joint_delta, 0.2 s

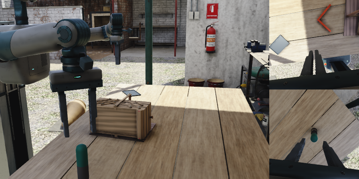R joints 99 59 -89 54 -92 99 -131, 652 -653 1028, 1 -1 -100, -81 -58 0, 62. L joints 91 61 -71 125 -78 106 -115, 468 321 1044, -1 1 -100, -1 -100 -1, 7. Torso joints 678. Base. Camera 962 -1292 1329, -23 94 -26, 97 23 -2

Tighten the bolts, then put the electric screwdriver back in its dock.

done
